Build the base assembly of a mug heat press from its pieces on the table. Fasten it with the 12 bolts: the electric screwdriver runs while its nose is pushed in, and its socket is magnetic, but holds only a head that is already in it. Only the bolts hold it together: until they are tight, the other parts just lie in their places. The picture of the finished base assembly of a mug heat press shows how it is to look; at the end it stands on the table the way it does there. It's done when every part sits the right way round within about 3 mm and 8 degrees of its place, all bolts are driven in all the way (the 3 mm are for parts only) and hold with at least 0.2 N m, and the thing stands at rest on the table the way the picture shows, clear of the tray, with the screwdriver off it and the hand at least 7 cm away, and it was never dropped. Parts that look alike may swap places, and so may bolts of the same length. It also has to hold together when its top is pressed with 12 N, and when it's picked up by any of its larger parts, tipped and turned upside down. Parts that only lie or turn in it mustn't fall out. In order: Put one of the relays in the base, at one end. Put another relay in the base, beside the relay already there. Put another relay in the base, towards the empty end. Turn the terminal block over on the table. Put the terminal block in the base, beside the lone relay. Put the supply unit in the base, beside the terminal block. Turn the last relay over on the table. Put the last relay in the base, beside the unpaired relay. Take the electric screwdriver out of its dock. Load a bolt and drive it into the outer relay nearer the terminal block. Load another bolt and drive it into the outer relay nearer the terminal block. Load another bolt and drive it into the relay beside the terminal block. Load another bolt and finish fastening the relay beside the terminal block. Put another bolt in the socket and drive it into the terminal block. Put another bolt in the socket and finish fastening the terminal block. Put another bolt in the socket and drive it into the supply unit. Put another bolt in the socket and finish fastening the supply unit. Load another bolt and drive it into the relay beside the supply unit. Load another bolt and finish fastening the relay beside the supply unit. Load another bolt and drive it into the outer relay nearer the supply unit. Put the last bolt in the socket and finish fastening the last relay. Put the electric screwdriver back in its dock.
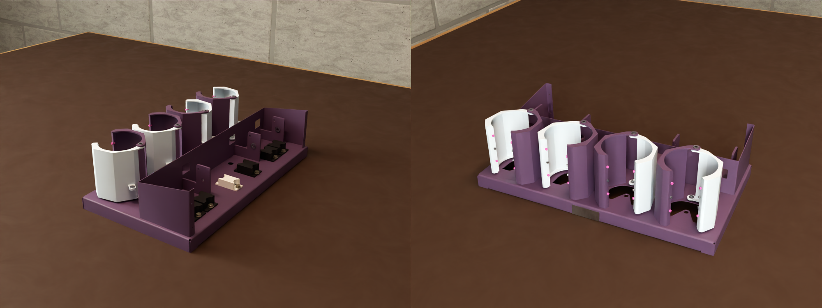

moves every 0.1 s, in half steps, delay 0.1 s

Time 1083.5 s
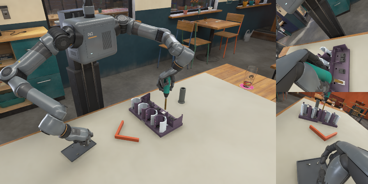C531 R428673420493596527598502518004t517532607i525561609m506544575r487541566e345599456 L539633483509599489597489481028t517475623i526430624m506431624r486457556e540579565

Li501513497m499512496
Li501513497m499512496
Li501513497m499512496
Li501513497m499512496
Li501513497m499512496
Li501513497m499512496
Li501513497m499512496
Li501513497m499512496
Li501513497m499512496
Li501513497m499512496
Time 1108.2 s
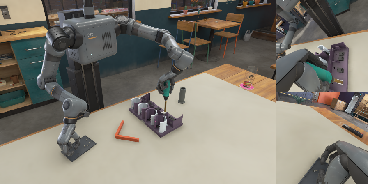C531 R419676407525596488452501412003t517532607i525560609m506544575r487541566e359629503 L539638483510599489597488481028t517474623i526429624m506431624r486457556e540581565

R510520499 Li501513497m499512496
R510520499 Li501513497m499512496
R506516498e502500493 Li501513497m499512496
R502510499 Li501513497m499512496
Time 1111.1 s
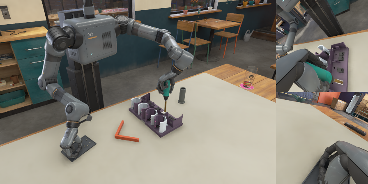C531 R422681406525596488452501412000t518536607i524553608m506544567r487541560e361630501 L539638483510599489597488481028t517474623i526429624m506431624r486457556e540581565

R500496500 Li501513497m499512496
R500492500t500502499 Li501513497m499512495
R500486500t500503499i500498500 Li501513497m499512495
R498484501 Li501513497m499512496
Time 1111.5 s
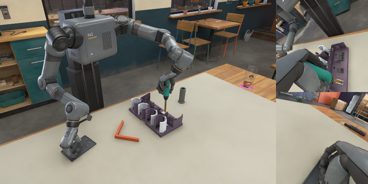C531 R422680406525596488452501412000t517536607i524552608m506544567r487541560e360630501 L539638483510599489597488481028t517474623i526429624m506431624r486457556e540581565

R500486500 Li501513497m499512496
R500488500i500498499 Li501513497m499512496
R500492500i500497499 Li501513497m499512496
Li501513497m499512496
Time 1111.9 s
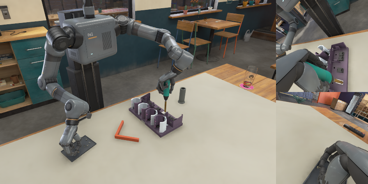C531 R422677406525596488452501412000t517538607i524551608m506544567r487541560e360630501 L539638483510599489597488481028t517474623i526429624m506431624r486457556e540581565

Li501513497m499512496
Rt501502500 Li501513497m499512496
Li501513497m499512496
Li501513497m499512496
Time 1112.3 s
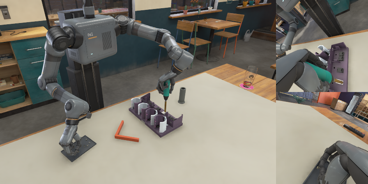C531 R422677406525596488452501412000t517538607i524550609m506544567r487541560e360630501 L539638483510599489597488481028t517474623i526429624m506431624r486457556e540581565

Li501513497m499512496
Li501513497m499512496
Li501513497m499512496
Li501513497m499512496
Li501513497m499512496
Li501513497m499512496
Li501513497m499512496
Li501513497m499512496
Li501513497m499512495
Li501513497m499512495
Lt502474491i501513497m499512496
Li501513497m499512496
Li501513497m499512496
Li501513497m499512496
Li501513497m499512496
Li501513497m499512496
Li501513497m499512495
Rt500502499 Li501513497m499512495
Li501513497m499512496
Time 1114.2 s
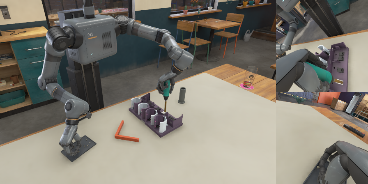C531 R422677406525596488452501412000t517538607i524550609m506544567r487541560e360630501 L539638483510599489597488481028t517474623i526429624m506431624r486457556e540581565

Li501513497m499512496
Li501513497m499512496
Li501513497m499512496
Li501513497m499512496
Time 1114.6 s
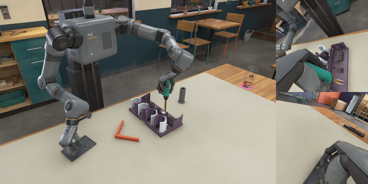C531 R422677406525596488452501412000t517539607i524550609m506544567r487541560e360630501 L539638483510599489597488481028t517474623i526429624m506431624r486457556e540581565

Li501513497m499512496
Li501513497m499512496
Li501513497m499512496
Li501513497m499512496
R501496502501498497500i500497498 L500498500i501513497m499512496
R504488505502496493500 L500500500i501513497m499512496
R510478511504492486500 L500502500i501513497m499512496
R519470517504486480500 L498504501i501513497m499512495
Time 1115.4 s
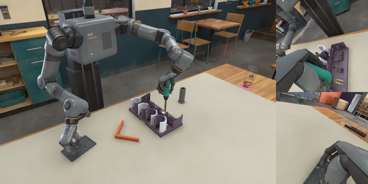C531 R423676407529595489454504411000t517539607i524550609m506544567r487541560e360630502 L539639483509599489597489480028t517474623i526429624m506430624r486457556e540581565

R529466524505480473500 L498508501i501513497m499512496
R540464530508478468500e470482511 L500510500i501513497m499512496
R548466534509476465500 L500512500i501513497m499512496
R553470537511476464500 Li501513497m499512496
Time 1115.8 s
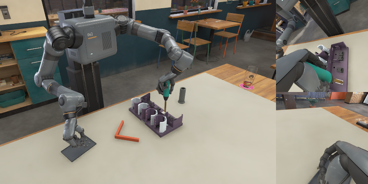C531 R432667414552585501473518405000t517539607i524550609m506544567r487541560e353626505 L539639483510599489597488481028t517474623i526429624m506431624r486457556e540581565

R554476538513476464500 L501510502i501513497m499512496
R556478538515474465500t501502499 Li501513497m499512496
R556480538516474467500 Li501513497m499512496
R557482537518476466500e479486471 Li501513497m499512496
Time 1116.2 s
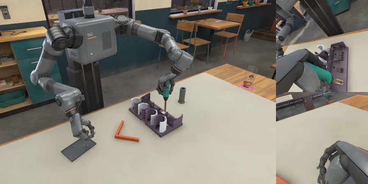C531 R443662422569570518494530405000t517539607i524550608m506544567r487541560e350624504 L539640483510599489597488481028t517474623i526429624m506431624r486457556e540582565

R558484539518476466500t501502500 Li501513497m499512496
R560486538520474467500 L500510500i501513497m499512496
R496502495499502503500 L502498499i501513497m499512496
L502498499i501513497m499512496
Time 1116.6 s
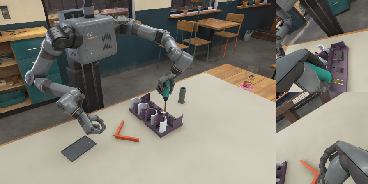C531 R455658430577551537517540410000t517540607i524549608m506544567r487541560e347621498 L539640483510599489597488481028t517474623i526429624m506431624r486457556e540582565

Li501513497m499512496
Li501513497m499512496
R500502500 Li501513497m499512496
Lt503474491i501513497m499512496
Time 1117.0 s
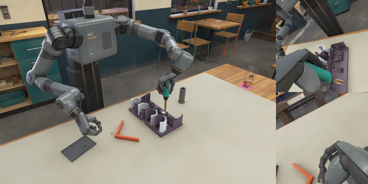C531 R451659428576558530509537408000t517540607i524549608m506544567r487541560e347622500 L539639483510599489597488481028t517474623i526429624m506431624r486457556e540581565

L500510500i501513497m499512496
L500520500i501513497m499512496
L500524500i501513497m499512496
Li501513497m499512496
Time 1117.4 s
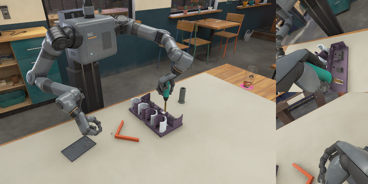C531 R451659428576558530509537408000t517540607i524549608m506544567r487541560e347622500 L539640483510599489597488481028t517474623i526429624m506431624r486457556e540582565

Li501513497m499512496
Li501513497m499512496
Li501513497m499511496
Li501513497m499511496
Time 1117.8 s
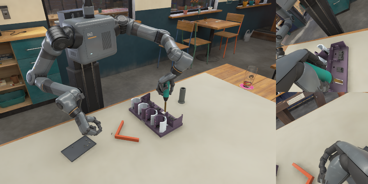C531 R450659428576558530509537408000t517540607i524549608m506544567r487541560e347622500 L539640483510599489597488481028t517474623i526430624m506431623r486457556e540582565

Li501513497m499511496
Li501513497m499511496
Li501513497m499511496
Li501513497m499511496
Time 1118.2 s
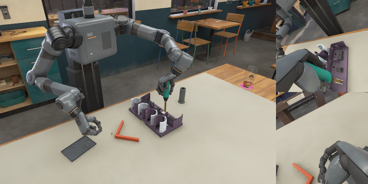C531 R450659428576558530509537408000t517540607i524549608m506544567r487541560e347622500 L539640483510599489597488481028t517474623i526430624m506431623r486457556e540582565

Li501513497m499511496
Li501513497m499511496
Li501513497m499511496
Li501513497m499511496
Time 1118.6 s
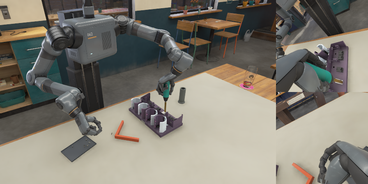C531 R450659428576558530509537408000t517540607i524549608m506544567r487541560e347622500 L539641483510599489597488481028t517474623i526430624m506431623r486457556e540582565

Li501513497m499511496
Li501513497m499511496
Li501513497m499511496
Li501513497m499511496
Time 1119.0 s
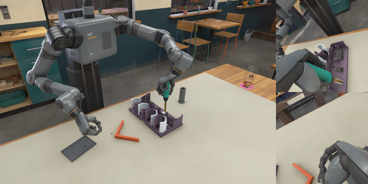C531 R450659428576558530509537408000t517540607i524549608m506544567r487541560e347622500 L539641483510599489597488481028t517474623i526430624m506431623r486457556e540582565

Li501513497m499511496
Li501513497m499511496
Li501513497m499511497
L501516502t498474491i501514497m499510497
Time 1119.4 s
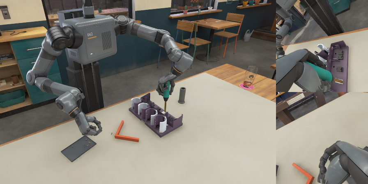C531 R451659428576558530509537408000t517540607i524549608m506544567r487541560e347622500 L539641483510599489597488481028t521474623i526429624m506432623r486457556e540582565

Li501514497m499510497
Li501513497m499511497
Li501513497m499511496
Li501513497m499511496
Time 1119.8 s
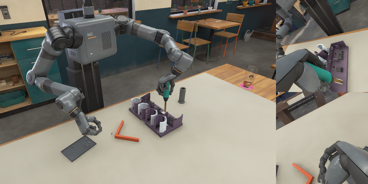C531 R450659428576558530509537408000t517540607i524549608m506544567r487541560e347622500 L539641483510599489597488481028t517475623i526430624m506431623r486457556e540582565

Li501513497m499511496
Li501513497m499511497
L501514502i501513497m499511497
L501512502i501513497m499511497
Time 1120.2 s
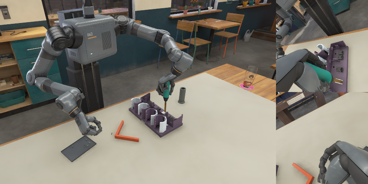C531 R450659428576558530509537408000t517540607i524549608m506544567r487541560e347622500 L539641483510599489597488481028t517475623i526430624m506431623r486457556e540582565

L501508502i501513497m499511496
L501502502i501513497m499511496
L501494502i501513497m499511496
L500488500i501513497m499511496
